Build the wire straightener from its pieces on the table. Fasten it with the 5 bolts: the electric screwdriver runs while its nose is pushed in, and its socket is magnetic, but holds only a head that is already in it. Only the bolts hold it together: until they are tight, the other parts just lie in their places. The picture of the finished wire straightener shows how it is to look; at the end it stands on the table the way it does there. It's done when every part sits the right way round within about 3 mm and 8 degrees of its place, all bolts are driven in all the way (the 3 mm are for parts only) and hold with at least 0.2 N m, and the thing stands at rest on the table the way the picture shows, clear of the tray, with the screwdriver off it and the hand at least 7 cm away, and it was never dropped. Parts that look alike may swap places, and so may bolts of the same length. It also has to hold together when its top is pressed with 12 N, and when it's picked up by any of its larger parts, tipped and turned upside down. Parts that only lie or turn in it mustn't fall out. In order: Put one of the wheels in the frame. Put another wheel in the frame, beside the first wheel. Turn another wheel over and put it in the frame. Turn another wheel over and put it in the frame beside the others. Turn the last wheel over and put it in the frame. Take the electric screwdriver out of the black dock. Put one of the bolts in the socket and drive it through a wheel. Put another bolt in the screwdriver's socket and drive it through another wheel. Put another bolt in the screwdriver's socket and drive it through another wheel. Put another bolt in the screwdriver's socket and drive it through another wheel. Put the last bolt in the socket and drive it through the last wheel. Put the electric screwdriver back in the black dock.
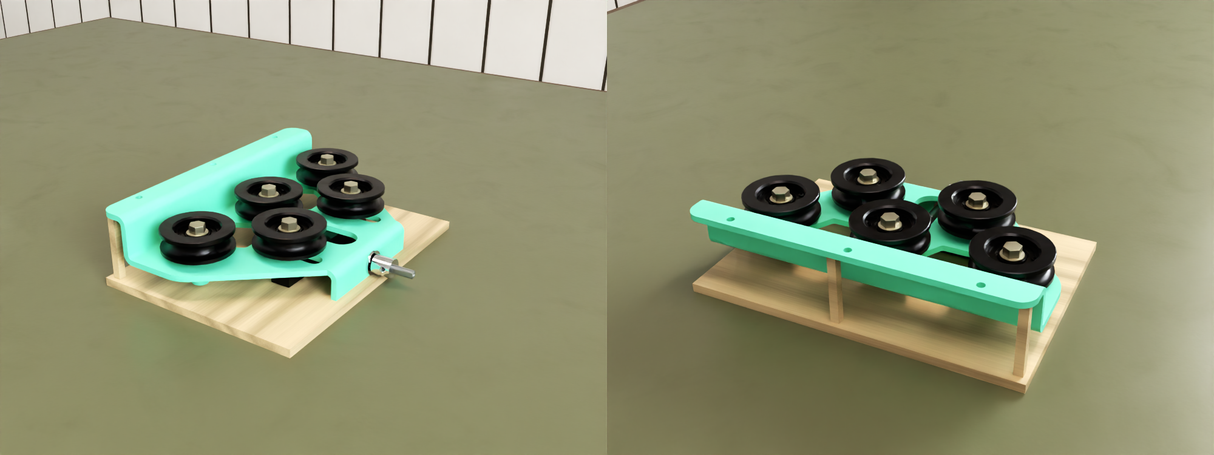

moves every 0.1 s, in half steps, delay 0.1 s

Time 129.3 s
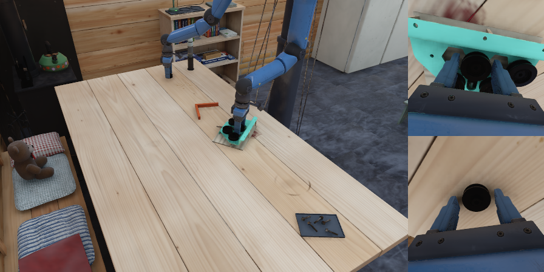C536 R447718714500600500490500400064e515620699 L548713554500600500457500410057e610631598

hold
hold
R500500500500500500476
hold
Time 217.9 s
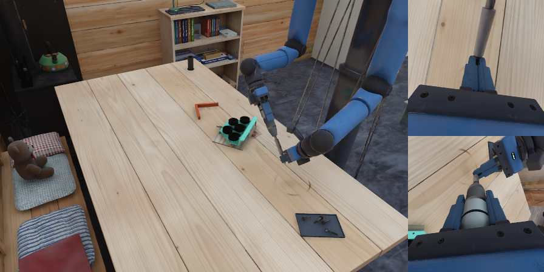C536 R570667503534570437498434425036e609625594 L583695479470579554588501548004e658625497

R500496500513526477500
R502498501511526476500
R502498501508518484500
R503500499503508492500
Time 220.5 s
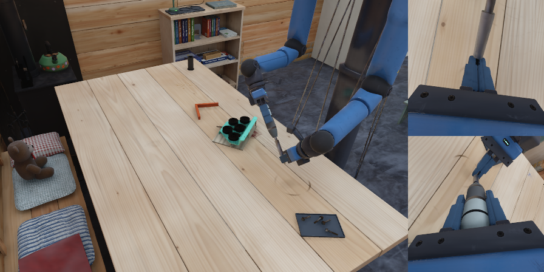C536 R570668502534571438470445422036e609625594 L582696479470579554588501548011e658625497

hold
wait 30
R498492506 L503492497
R493484512 L506480489500500500493
R487474525502500501500 L512470474500496500500
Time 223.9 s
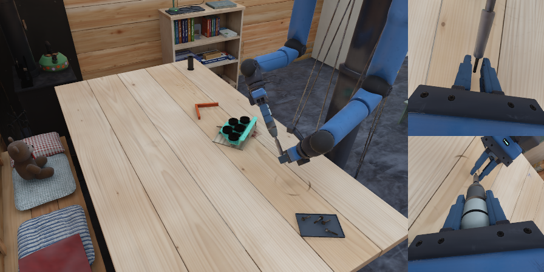C536 R570667503534570438470445422036e609625594 L583695479470579554588501548019e658625497

R477466538507500505500 L519466460500488496500
R466466545516500508500 L524478451498478489500
R459470549525500513500 L527502450495468483500
R449474551534500519500 L527518444492458480500
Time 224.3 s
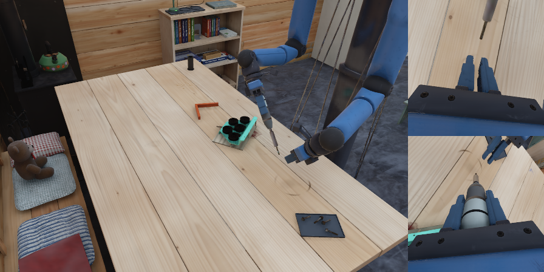C536 R564661511531576443472450418035e608625594 L587689471468580550582498557012e659625498

R443480556539500521500 L530522436492450476500
R440488559543500522500 L531522433493446474500
R442500559540500523500 L533520433493444474500
R448508555537500520500 L535520434490444475500
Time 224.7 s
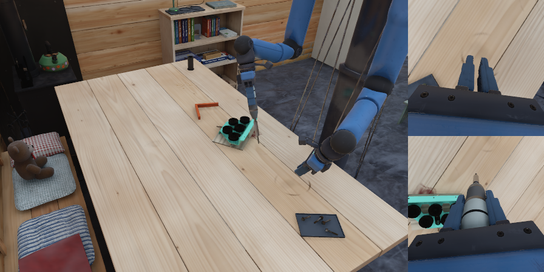C536 R552657523518593467478471407036e603624589 L593693457467588534555489583012e661625499

R456510550532500516500 L535520434490446475500
R464510540527500514500 L535522434491446473500
R472510530521500512500 L536522432491446473500
R480508518514500509500 L538520433493446474500
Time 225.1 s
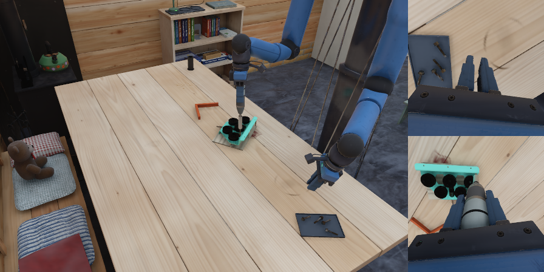C536 R542660534504600491481492402036e599624586 L601698443475595516514487598012e660625497

R488506510509500505500 L537518435492446476500
R493504506 L535518440492450476500
R499504502 L532516448493456478500
R502506501 L525522460494466483500
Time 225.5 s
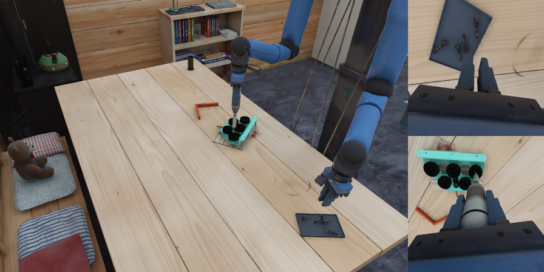C536 R538662536500600499481499402036e599624586 L610703428490599504471493595012e657624492

R502504501 L518532475494476487500
R500504500 L509534486496486492500
R500504500502500501500 L504530495
R502502501 L501522498
